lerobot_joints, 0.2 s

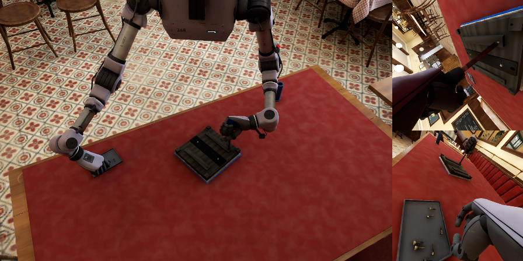R joints 29 24 49 57 -92 -107, 471 -401 40, 0 -1 -100, 2 100 -1, 5, tips 15 32 108, 22 61 110, 5 43 74, -11 40 66, -27 38 59. L joints -19 18 94 -83 73 -16, 351 127 177, 76 -64 -15, 65 73 20, 0, tips 35 -63 104, 21 -38 68, 5 -37 68, -11 -32 64, -25 -30 61. Torso joints 547. Base. Camera 1161 96 1205, -63 -6 -77, -9 100 0
{"right_j1.pos": 28.9, "right_j2.pos": 24.2, "right_j3.pos": 49.0, "right_j4.pos": 56.5, "right_j5.pos": -91.6, "right_j6.pos": -107.2, "right_grip.pos": 5, "right_thumb_x.pos": 15.4, "right_thumb_y.pos": 32.0, "right_thumb_z.pos": 108.2, "right_index_x.pos": 22.1, "right_index_y.pos": 60.7, "right_index_z.pos": 110.0, "right_middle_x.pos": 5.0, "right_middle_y.pos": 43.2, "right_middle_z.pos": 73.8, "right_ring_x.pos": -11.3, "right_ring_y.pos": 40.2, "right_ring_z.pos": 66.0, "right_little_x.pos": -27.1, "right_little_y.pos": 37.8, "right_little_z.pos": 59.3, "left_j1.pos": -18.6, "left_j2.pos": 18.4, "left_j3.pos": 93.9, "left_j4.pos": -82.6, "left_j5.pos": 73.3, "left_j6.pos": -15.7, "left_grip.pos": 0, "left_thumb_x.pos": 34.7, "left_thumb_y.pos": -63.3, "left_thumb_z.pos": 103.5, "left_index_x.pos": 21.2, "left_index_y.pos": -37.9, "left_index_z.pos": 67.6, "left_middle_x.pos": 5.0, "left_middle_y.pos": -37.2, "left_middle_z.pos": 68.1, "left_ring_x.pos": -10.7, "left_ring_y.pos": -32.4, "left_ring_z.pos": 63.8, "left_little_x.pos": -25.5, "left_little_y.pos": -30.1, "left_little_z.pos": 60.7, "t1.pos": 546.5, "forward.pos": 0.0, "left.pos": 0.0, "turn_left.pos": 0.0}

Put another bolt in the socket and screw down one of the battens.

{"right_j1.pos": 28.7, "right_j2.pos": 24.2, "right_j3.pos": 49.3, "right_j4.pos": 56.7, "right_j5.pos": -91.7, "right_j6.pos": -107.1, "right_grip.pos": 5, "right_thumb_x.pos": 15.4, "right_thumb_y.pos": 31.6, "right_thumb_z.pos": 108.1, "right_index_x.pos": 22.2, "right_index_y.pos": 60.8, "right_index_z.pos": 110.0, "right_middle_x.pos": 5.0, "right_middle_y.pos": 43.3, "right_middle_z.pos": 73.4, "right_ring_x.pos": -11.4, "right_ring_y.pos": 40.2, "right_ring_z.pos": 66.1, "right_little_x.pos": -27.1, "right_little_y.pos": 37.8, "right_little_z.pos": 59.4, "left_j1.pos": -18.7, "left_j2.pos": 18.3, "left_j3.pos": 93.2, "left_j4.pos": -82.3, "left_j5.pos": 73.4, "left_j6.pos": -16.8, "left_grip.pos": 0, "left_thumb_x.pos": 34.7, "left_thumb_y.pos": -65.3, "left_thumb_z.pos": 101.9, "left_index_x.pos": 21.2, "left_index_y.pos": -44.0, "left_index_z.pos": 56.8, "left_middle_x.pos": 6.0, "left_middle_y.pos": -44.2, "left_middle_z.pos": 55.0, "left_ring_x.pos": -10.6, "left_ring_y.pos": -40.1, "left_ring_z.pos": 52.3, "left_little_x.pos": -27.3, "left_little_y.pos": -40.4, "left_little_z.pos": 48.5, "t1.pos": 546.2, "forward.pos": 0.0, "left.pos": 0.1, "turn_left.pos": 0.0}
